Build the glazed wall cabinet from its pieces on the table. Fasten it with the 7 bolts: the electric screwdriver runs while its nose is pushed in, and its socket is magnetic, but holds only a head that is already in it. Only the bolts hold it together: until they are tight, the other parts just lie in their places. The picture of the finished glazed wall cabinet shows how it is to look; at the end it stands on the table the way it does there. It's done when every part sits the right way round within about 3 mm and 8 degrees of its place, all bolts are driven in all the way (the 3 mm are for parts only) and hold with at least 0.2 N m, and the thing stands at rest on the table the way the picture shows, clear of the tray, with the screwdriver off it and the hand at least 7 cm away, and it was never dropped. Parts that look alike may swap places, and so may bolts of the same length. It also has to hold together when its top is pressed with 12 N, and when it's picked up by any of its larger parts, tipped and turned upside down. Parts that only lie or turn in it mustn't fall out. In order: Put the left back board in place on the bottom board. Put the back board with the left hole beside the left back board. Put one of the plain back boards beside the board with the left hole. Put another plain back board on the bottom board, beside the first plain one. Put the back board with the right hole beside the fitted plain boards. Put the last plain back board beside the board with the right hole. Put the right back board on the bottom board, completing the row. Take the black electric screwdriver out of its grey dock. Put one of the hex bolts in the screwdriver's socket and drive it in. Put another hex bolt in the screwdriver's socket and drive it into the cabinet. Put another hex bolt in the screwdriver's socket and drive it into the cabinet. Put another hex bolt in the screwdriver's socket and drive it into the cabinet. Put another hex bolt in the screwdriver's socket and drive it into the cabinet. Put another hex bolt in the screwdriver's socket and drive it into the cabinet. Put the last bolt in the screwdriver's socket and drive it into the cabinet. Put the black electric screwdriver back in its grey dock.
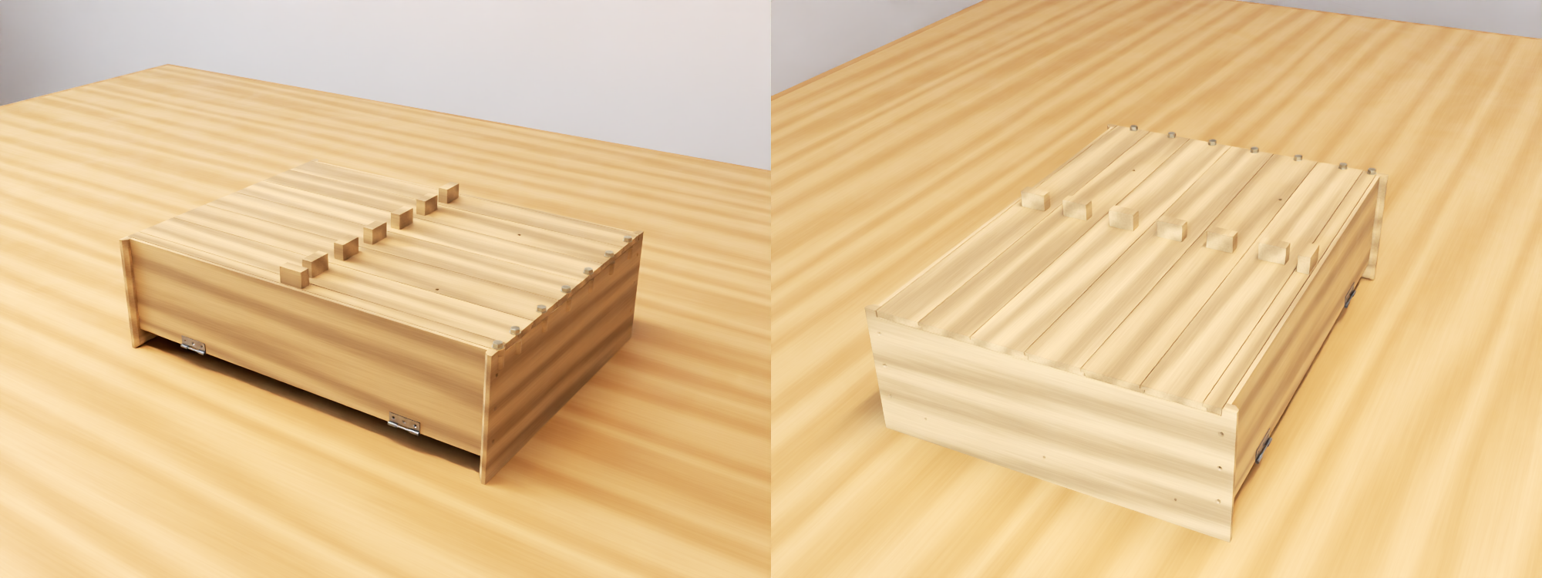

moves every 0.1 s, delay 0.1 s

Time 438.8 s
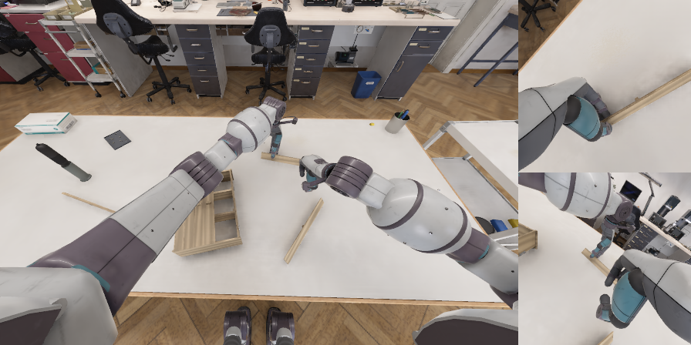C554 R543646343494600507491492599010t524537633i526580636m509554593e644612248 L519676405486582444480442421007t522455653i530428655m506427655e454608322

Lt499496500i500506500m500506500
Lt499496500i500506500m500506500
Lt500498499i500502499m500501499
Lt501491496i500505497m500502498
Lt502484494i499509496m500503497
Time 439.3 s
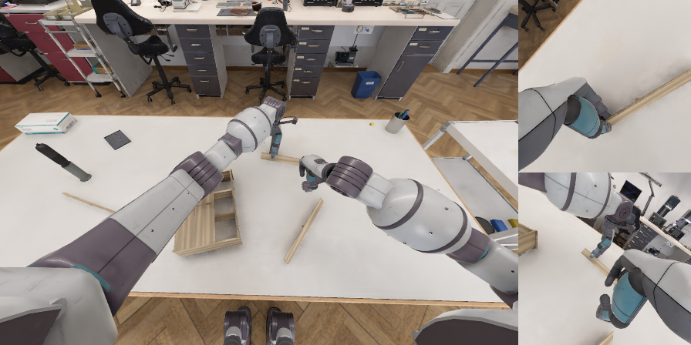C554 R543646343494600507491492599010t524537633i526580636m509554593e644612248 L519676405486582444480442421001t522453653i530432655m506432655e454608322

Lt502482494i499511496m500505498
Lm500505498
hold
Lt502485494i500512495
hold
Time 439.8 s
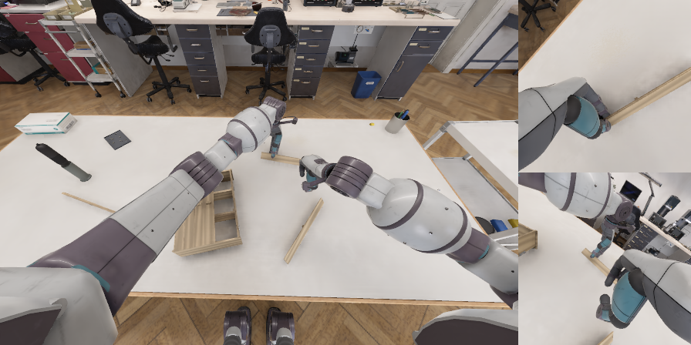C554 R543646343494600507491492599010t524537633i526580636m509554593e644612248 L519676405486582444480442421000t522452653i530432655m505432654e454608322

hold
hold
Lt502484495i499511496
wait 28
L500498500
L500494500
L500488500
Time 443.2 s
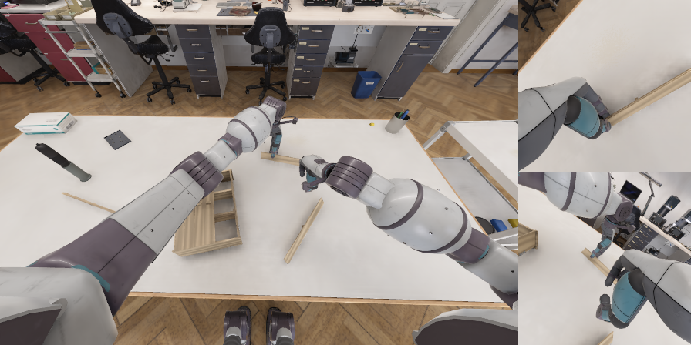C554 R543646343494600507491492599010t524537633i526580636m509554593e644612248 L519675404486582444480442421000t522452653i529432655m505432654e454608322

L500482500t501485494i500512495
L498476500501501500500
L496473500502501499500e485496503
L492474499503503496500
L488476497505505494500
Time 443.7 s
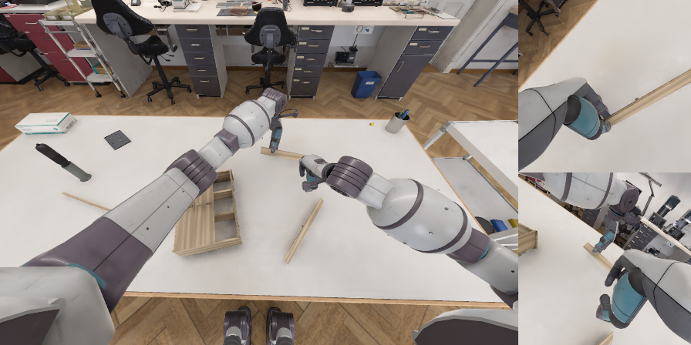C554 R543646343494600507491492599010t524537633i526580636m509554593e644612248 L518664405486584447477445420000t521452652i530433654m505432654e447607323

L484480495507507491500
L481483493510509489500
R497498502500500501500 L479485493511510488500
R492496505499500503500 L478486493511511488500
R485493510498499507500 L478486493511511487500
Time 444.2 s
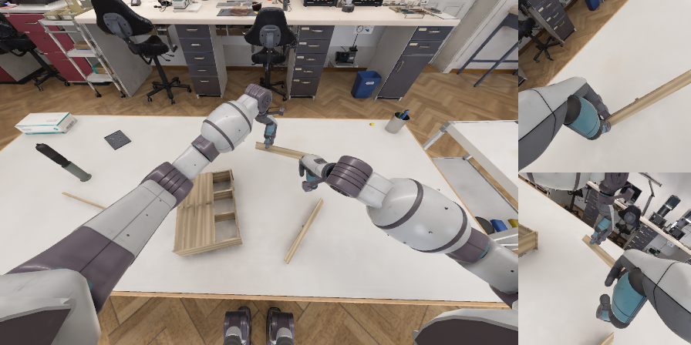C554 R542645344492599507491492599010t524537633i526580636m509554593e643613249 L509655402495593464456465417000t521452652i530433654m505432654e427616316

R479492514496499510500 L477487493511510487500t502484495
R471489518495499513500 L477488493511510487500
R463486521495499516500 L478488493511511487500
R460484524495499518500 L478488493511511487500
R460485525494498519500 L477488492511510487500
